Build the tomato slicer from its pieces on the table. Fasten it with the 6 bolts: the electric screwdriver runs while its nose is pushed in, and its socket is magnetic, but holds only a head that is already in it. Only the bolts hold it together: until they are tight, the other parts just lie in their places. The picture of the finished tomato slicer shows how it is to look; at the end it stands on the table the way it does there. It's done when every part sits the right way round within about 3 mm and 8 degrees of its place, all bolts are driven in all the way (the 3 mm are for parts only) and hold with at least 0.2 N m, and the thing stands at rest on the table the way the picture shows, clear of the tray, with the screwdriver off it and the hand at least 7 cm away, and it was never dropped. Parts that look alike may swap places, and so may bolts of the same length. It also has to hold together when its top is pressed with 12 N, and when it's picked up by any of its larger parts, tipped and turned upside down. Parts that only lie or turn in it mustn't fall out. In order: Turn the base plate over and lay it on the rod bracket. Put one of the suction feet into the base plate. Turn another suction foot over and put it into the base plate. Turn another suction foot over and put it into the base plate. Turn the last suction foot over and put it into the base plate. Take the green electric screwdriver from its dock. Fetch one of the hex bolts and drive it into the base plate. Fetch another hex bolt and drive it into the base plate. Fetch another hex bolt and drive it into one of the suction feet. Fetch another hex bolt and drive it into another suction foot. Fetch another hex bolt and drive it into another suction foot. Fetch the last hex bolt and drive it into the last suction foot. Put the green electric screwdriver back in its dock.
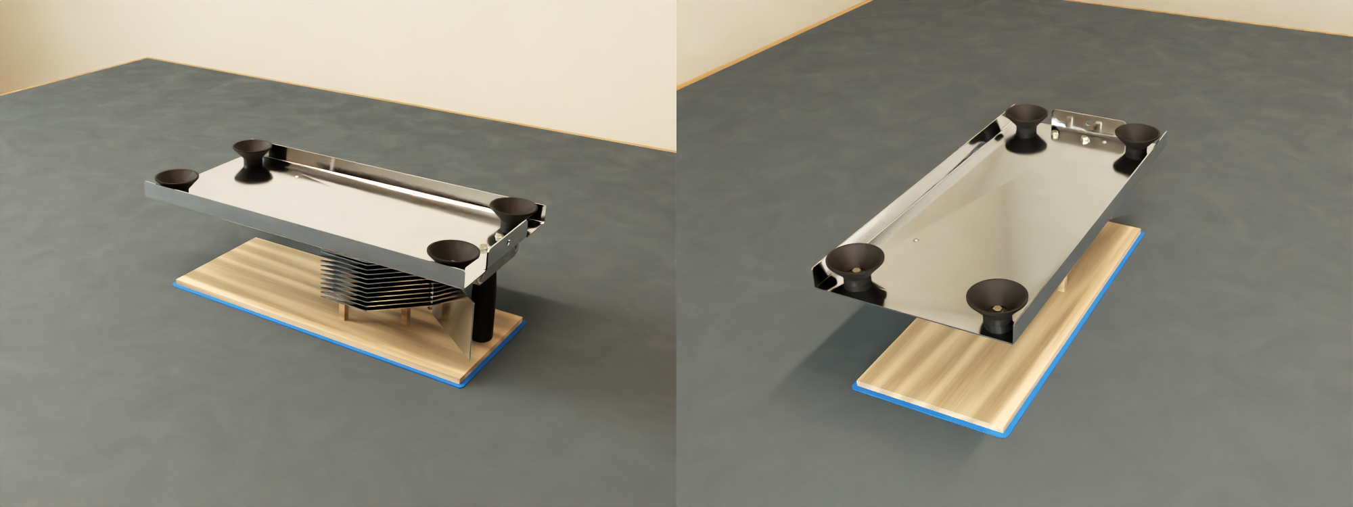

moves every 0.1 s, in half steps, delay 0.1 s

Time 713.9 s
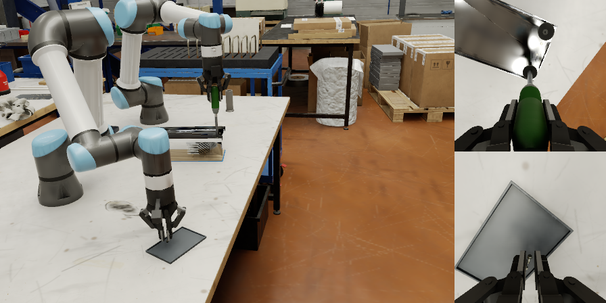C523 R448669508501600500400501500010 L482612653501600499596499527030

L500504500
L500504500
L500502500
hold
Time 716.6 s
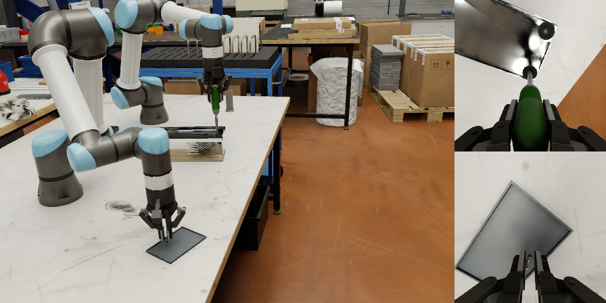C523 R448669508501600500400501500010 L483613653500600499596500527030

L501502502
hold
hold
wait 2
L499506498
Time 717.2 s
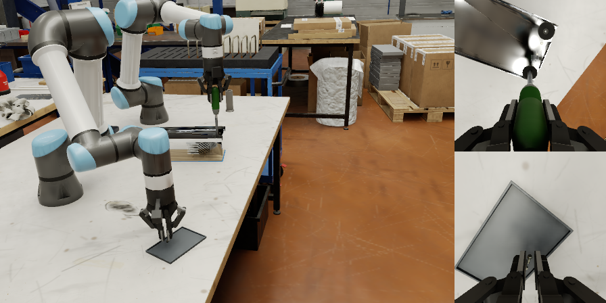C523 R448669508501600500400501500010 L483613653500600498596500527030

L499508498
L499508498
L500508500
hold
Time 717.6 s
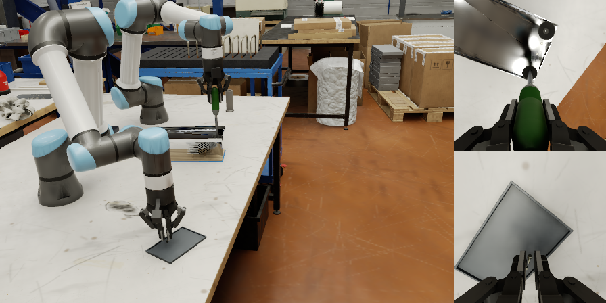C523 R448669508501600500400501500010 L483614653501600499596499527030

L500508500
hold
L500508500
L500508500
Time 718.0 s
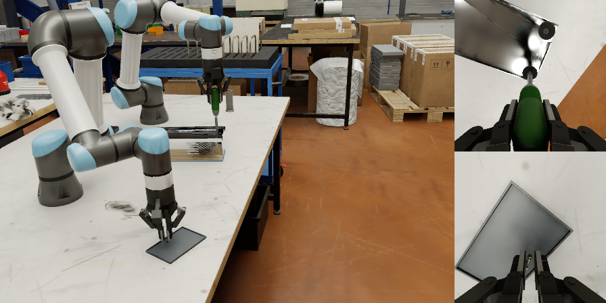C523 R448669508501600500400501500010 L482614652501600499596499527030

hold
hold
hold
hold
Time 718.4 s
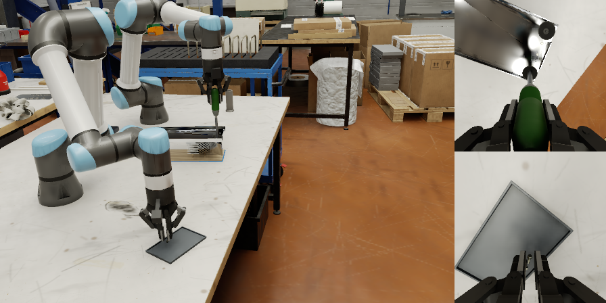C523 R448669508501600500400501500010 L482614652501600499596499527030

L500508500
L500510500
hold
hold
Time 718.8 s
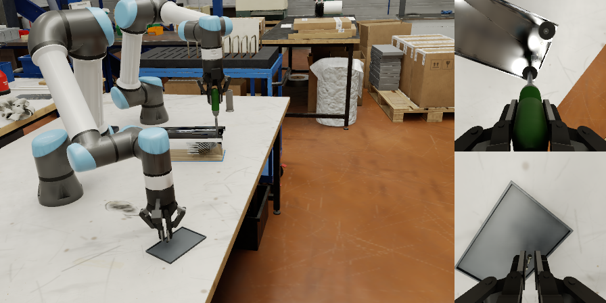C523 R448669508501600500400501500010 L482615652501600499596499527030

hold
R500502500 L500510500
R500508500
R500514500
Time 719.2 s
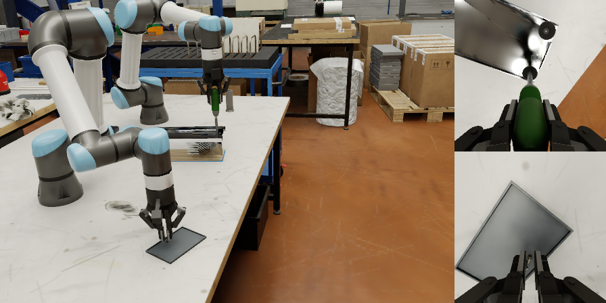C523 R448669508501600500400501500010 L482615652501600499596499527030

R500514500
R500510500
R500508500
L500510500
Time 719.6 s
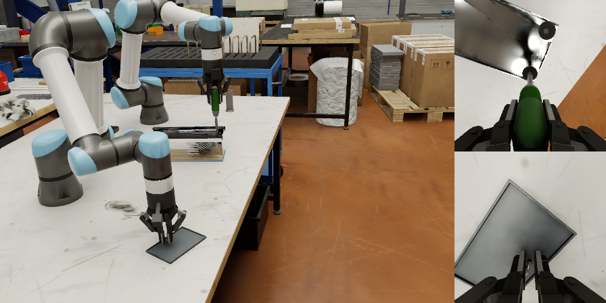C523 R448672508501600500400501500010 L482615652501600499596499527030

R500504500
hold
hold
hold
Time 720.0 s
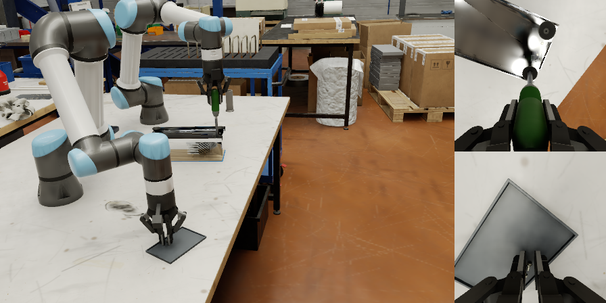C523 R448673508501600500400501500010 L482615652501600499596499527030

L500510500
hold
R502500499498500501496
hold
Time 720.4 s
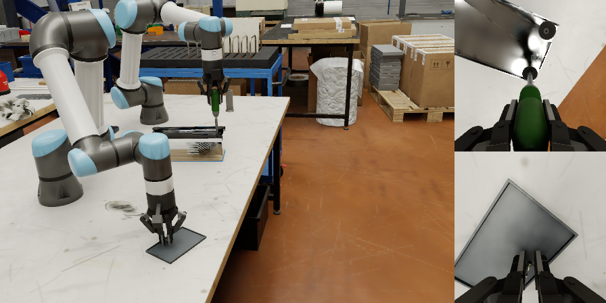C523 R448673508500600500400500500006 L482615652501600499596499527030

hold
L500510500
hold
hold
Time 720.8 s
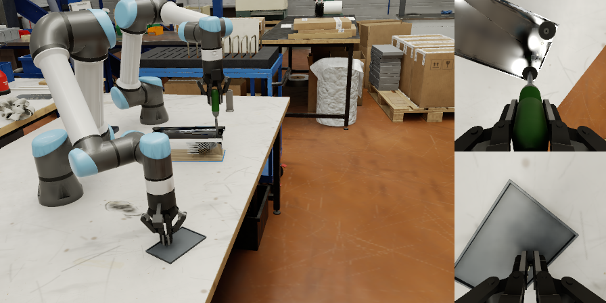C523 R449673508500600500400500500006 L482615652501600499596499527030

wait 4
R499496498
R499488490
R500486479
R501492470
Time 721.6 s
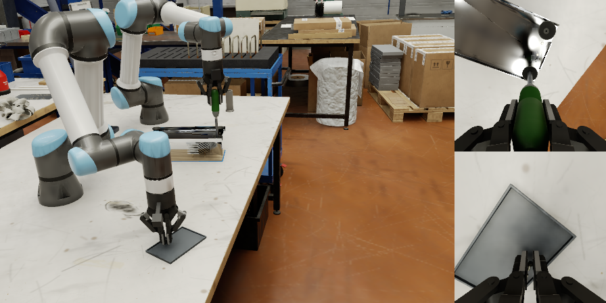C523 R449671505501600499400501500006 L482615652501600499596499527030

R499504471
R500512479
R501514489
R501508496500500500500
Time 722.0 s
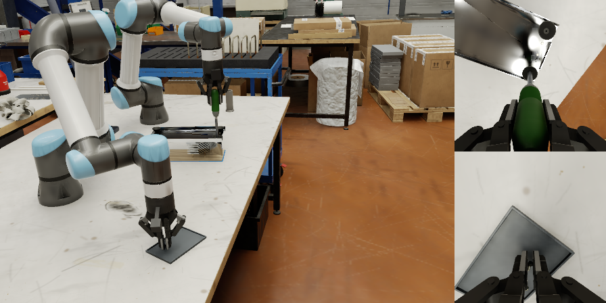C523 R449672501500600500400500500006 L482615652501600499596499527030

hold
hold
hold
R500500500500500500504
hold
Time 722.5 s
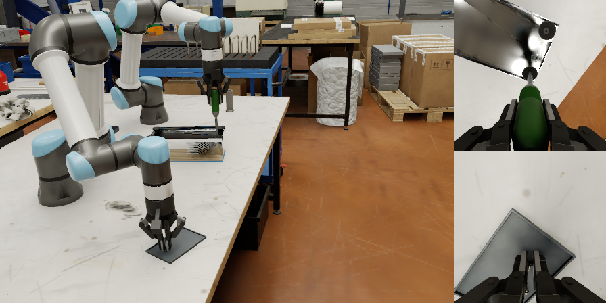C523 R449673501500600500400500500011 L482615652501600499596499527030

hold
hold
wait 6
R500494506500504500500
R500482515500512500503
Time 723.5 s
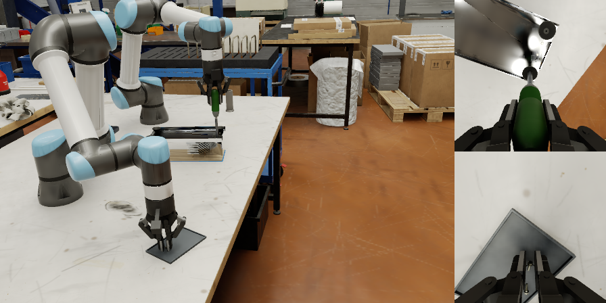C523 R449673501500600500400500501010 L482615652501600499596499527030

R503480522500520500503
R504490528500524500496
R503500522500518500500
R503500510500508500500
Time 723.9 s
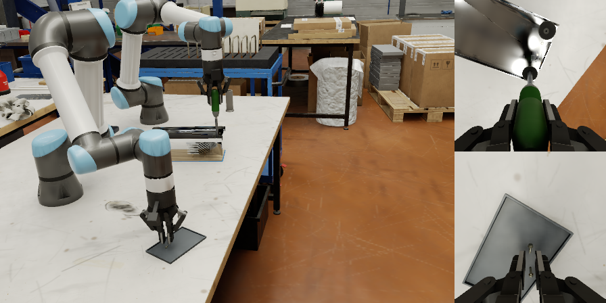C523 R449670506501600499401501516009 L482615652501600499596499527030

R501500502
hold
hold
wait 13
R500502500500504500500
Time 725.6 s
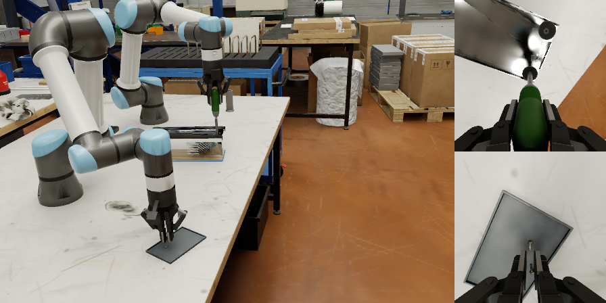C523 R449670506500600500401501517009 L482615652501600499596499527030

R502508499500508500500
R502512499500508500500
R500510500
R500508500
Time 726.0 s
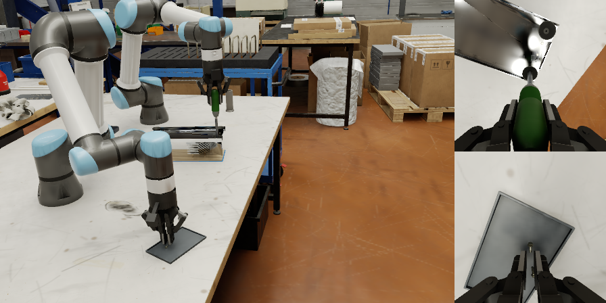C523 R449671506500600500402501522009 L482615652501600499596499527030

R499508498
R499508498
hold
R500504500
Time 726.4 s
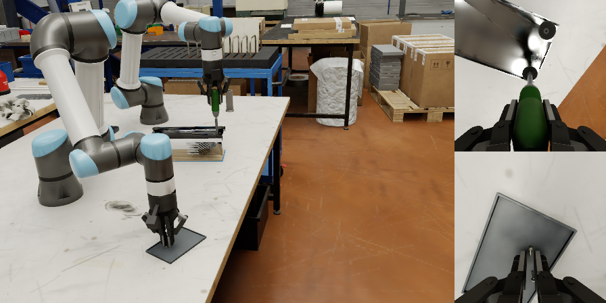C523 R449673506500600500402500522009 L482615652501600499596499527030

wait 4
R500500500
R500498500
hold
hold
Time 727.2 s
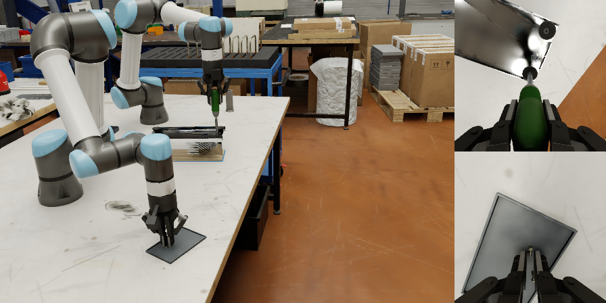C523 R449673506500600500402501521009 L482615652501600499596499527030

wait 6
R501502502
hold
R500502500
hold
hold
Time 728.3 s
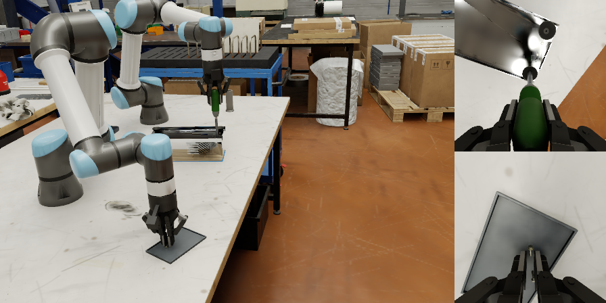C523 R450673506500600500402501521009 L482615652501600499596499527030

hold
R500500500500500500491
hold
hold
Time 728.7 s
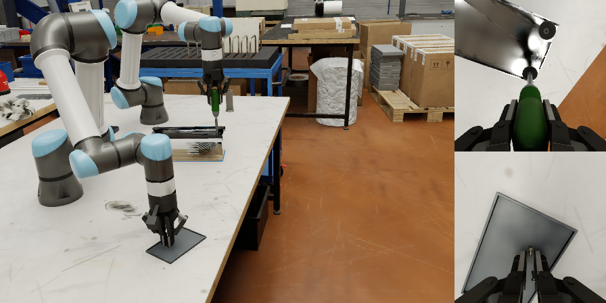C523 R449673506500600500402501522002 L482615652501600499596499527030

hold
hold
hold
hold
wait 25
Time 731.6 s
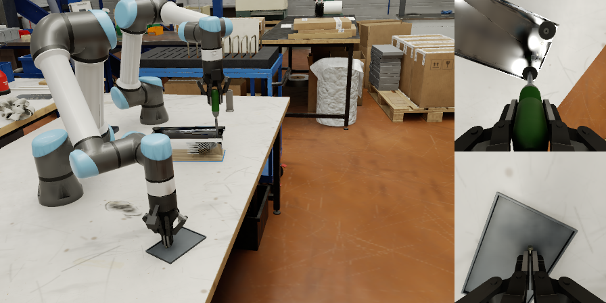C523 R450673506500600500402501522002 L482615652501600499596499527030

hold
hold
hold
hold
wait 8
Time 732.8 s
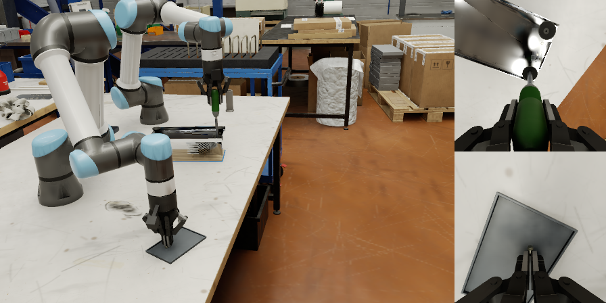C523 R450673506501600500402501521002 L482615652501600499596499527030

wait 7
R501494502501502502500 L500504500
R506472506501506502500 L501490502
R513456517499512502500 L501472502
R523464535497522505500 L501460502
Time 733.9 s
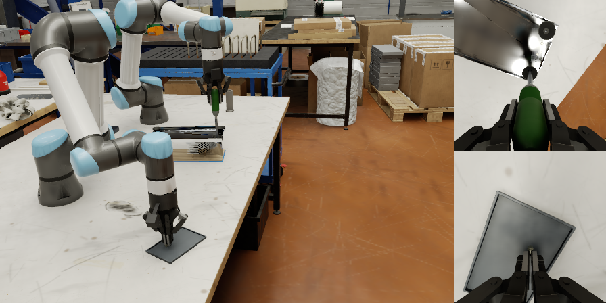C523 R450669507500600500403500525002 L482614653501600499596499527030

R528482550497532509500 L499452496
R532492557495534512500 L495466491498502494500
R536492556495536510500 L491480484497504489500
R538494555497536509500 L484496474494506481500
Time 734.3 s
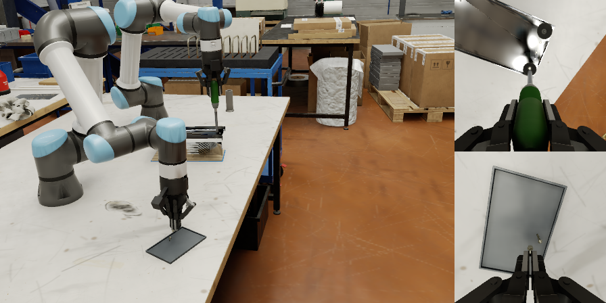C523 R457665518493600497412495547002 L482606651504600498596497526030

R535494554499536509500 L477510467493508477500
R535494554497536509500 L476520463490508474500
R535494554497536509500 L476526463490508474500
R533494555497536509500 L476528463492508473500
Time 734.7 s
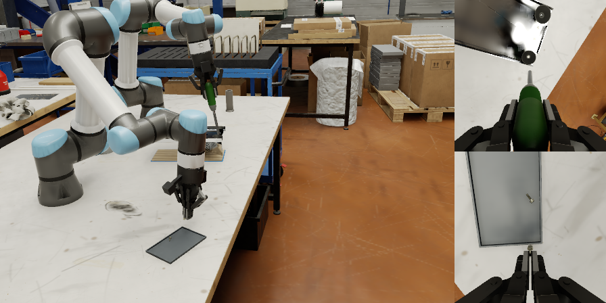C523 R465664530485599497428491569002 L477609644520598492596482522030

R531492555497536509500 L476528463491508471500
R530494556497536509500 L474528464489508472500
R531494553497536509500 L474528464490510474500
R533494553497536509500 L474528462492510473500
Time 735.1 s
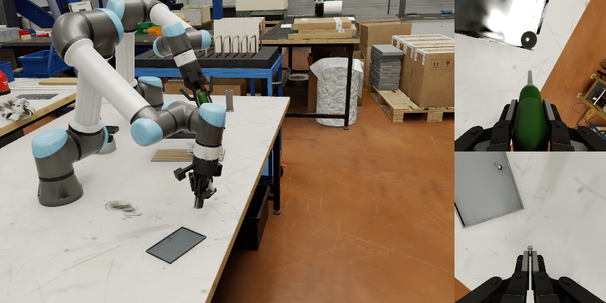C523 R471662542478597499450490586002 L472615636538591484592464518030

R533494555497536509500 L474530462491508471500
R533494553497536509500 L474526464489508472500
R535494554497536509500 L472526464490508474500
R536492556499536509500 L472528464492508473500
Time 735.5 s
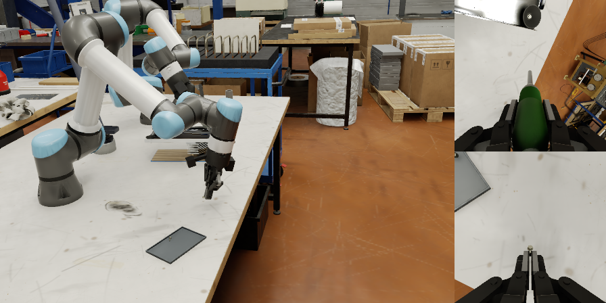C523 R478661552472596502473490596002 L467620629553582477585450515030

R535492554499536509500 L474528464492508473500
R535492554497536509500 L474528464490510474500
R538494555497536509500 L472528464489510472500
R536494556497536509500 L472530464491508471500
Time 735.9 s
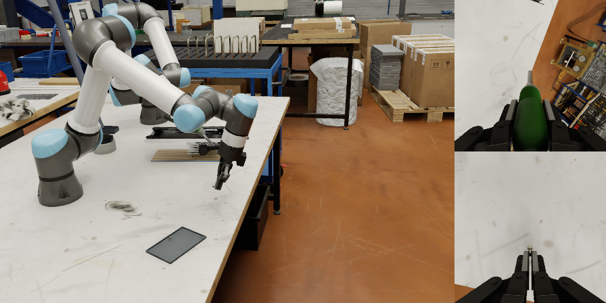C523 R487659566466594508504493600002 L461627620567567466573433514030

R534496557497536511500 L476530463492506473500
R534496557497536509500 L479528465491508476500
R531494555499536509500 L481528466491508478500
R529492554499534509500 L491526469494506479500
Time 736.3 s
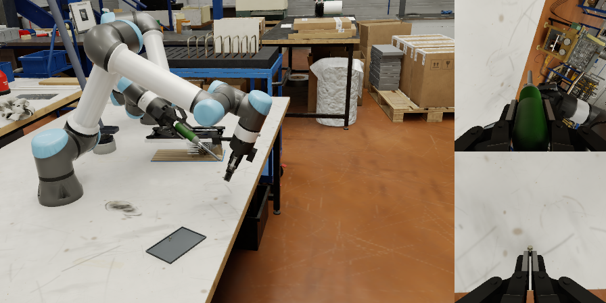C523 R494658578462591515531497595002 L455633613576551459561422514030

R518490547498528507500 L499522471495504483500
R501488537499518504500 L509518476
R489486526 L514514483499502496500
R489490512500504500500 L510506493
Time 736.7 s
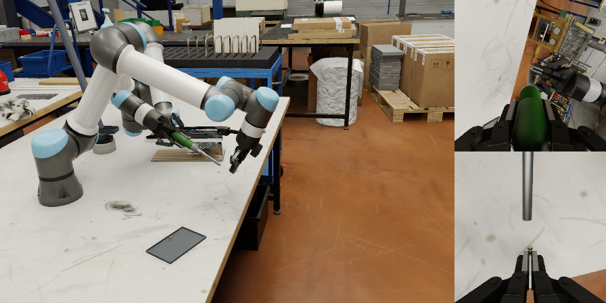C523 R497656587461590520547500588002 L455638608579542456553417515030

hold
L500498500498500499500
hold
hold
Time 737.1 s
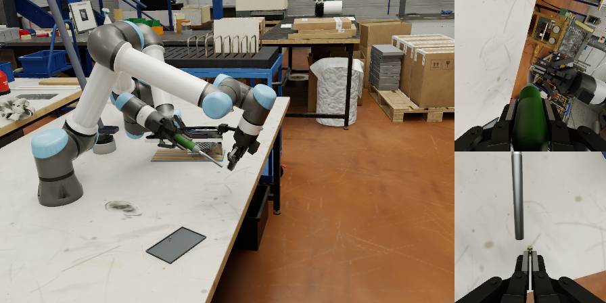C523 R496655589461590521549500587002 L457639607579542455553417516030

hold
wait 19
R498500499
R492500494501500504500
R486500490504500505500
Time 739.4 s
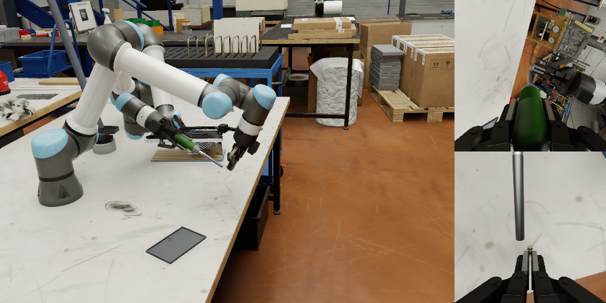C523 R495655588461589521549501587002 L457638607579541455553417516030

R486500490504500505500
R489500493
R493498498
R496496501
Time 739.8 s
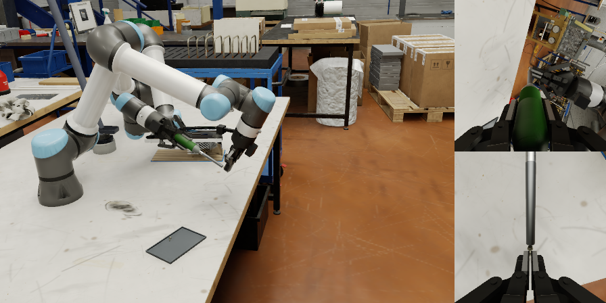C523 R492655586459588523549500587002 L457638607579541455553417516030

R497496503
hold
R496500501
R496502501501500502500
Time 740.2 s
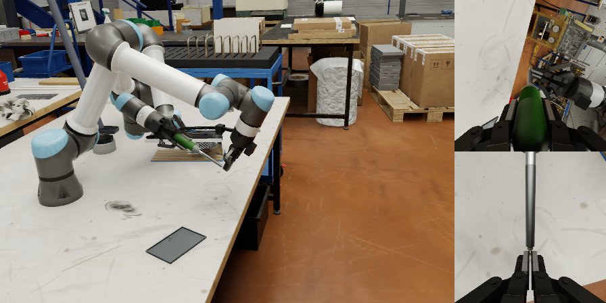C523 R492654587459588523549500587002 L457638607579541455553417516030

R497502503
R499504502
hold
R498502501499500496500
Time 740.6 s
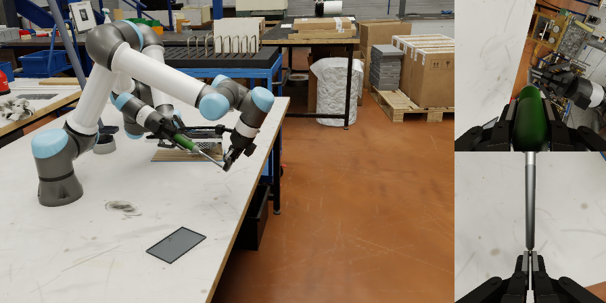C523 R492655587458588523549500587002 L456638607579542455553417516030

R498500501492500486500
R496496501487500479500
R496494501486500475500
R498494501487500477500
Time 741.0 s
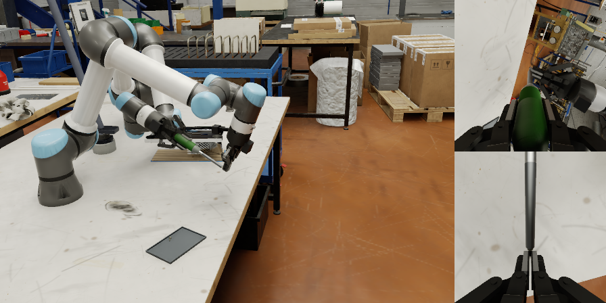C523 R491655587468593517549501587002 L456638607579542455554417515030

R498494501487500479500
R498496501491500484500 L503500497483490507500
L504500499451472525500
L504500499426460539500
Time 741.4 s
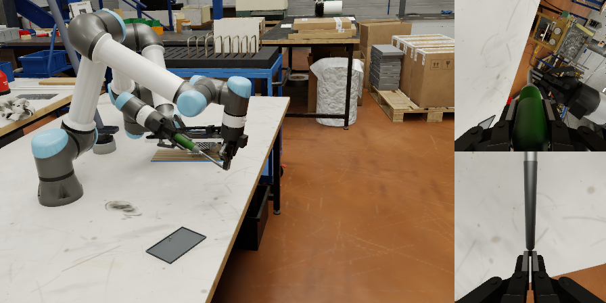C523 R491654587482598509549500587002 L457638606579542455558426533030

L504500499415454545500
R498500501 L502498499414454547500
L500498500414454547500
L500498500429462536500
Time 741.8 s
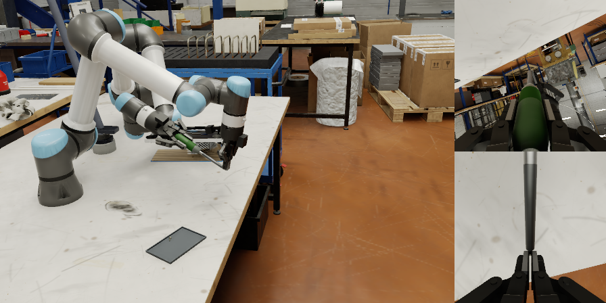C523 R491654587482598510549500587002 L457638606579542456554486583030

R499500502 L502500499463482517500
hold
hold
L501498498499500498500
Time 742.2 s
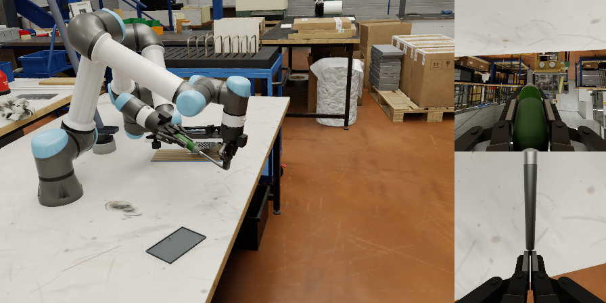C523 R491654587482598509549501587001 L457639607579542456547504588030

hold
hold
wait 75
R496502501500500500514
R496502501500500500504
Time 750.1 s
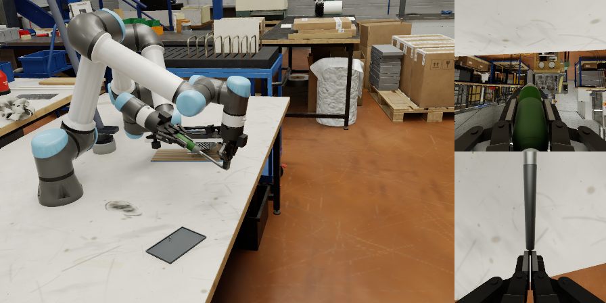C523 R491654587482598509549501587010 L457638606579542456547504588030

R500500500
R504500499
R507500489 L492494507
R515494473497504497500 L474482518502502501500
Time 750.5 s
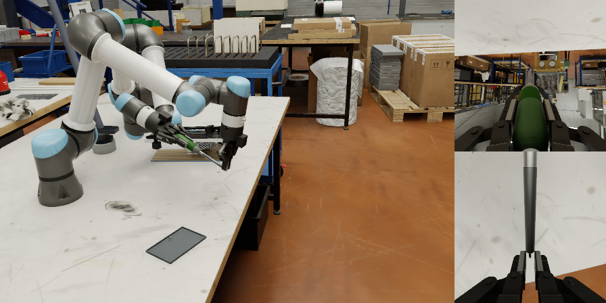C523 R491654587482598509549500587010 L457639606580541456547504588030

R508492452493508492500 L462464533506504505500
R482502428488514487500 L464444547513510509500
R454512412482518482500 L469428555519514515500
R444516406480518481500 L471424563522516518500
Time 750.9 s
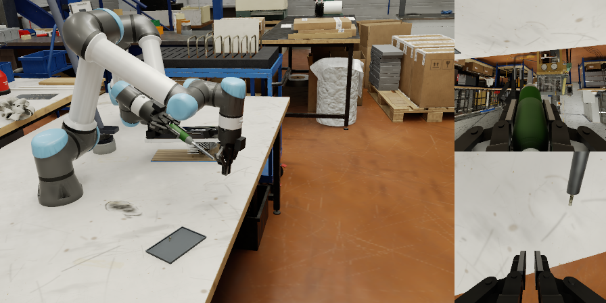C523 R488654572491600503557503582010 L449628616574549454553499585030

R442514405480520481500 L470426568525518520500
R443512409480520481500 L471434569527520519500
R442510411479520479504 L468440573527520519500
R442512411477520480500 L468450573527520521500
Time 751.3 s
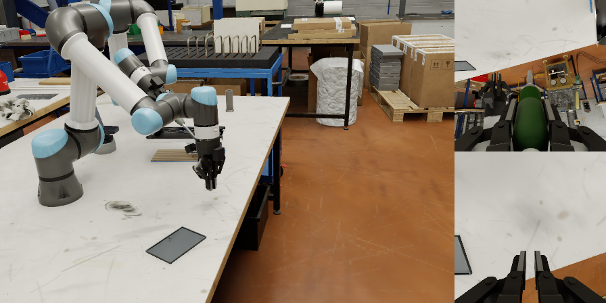C523 R476657552505599489569505572010 L443613631559567455565493575030

R441514409478520482500 L470458572527520521500
R438516406478520482500 L468458573527520519500
R439518410480520481500 L467462571527518519500
R438516412480520481500 L465464571527518519500
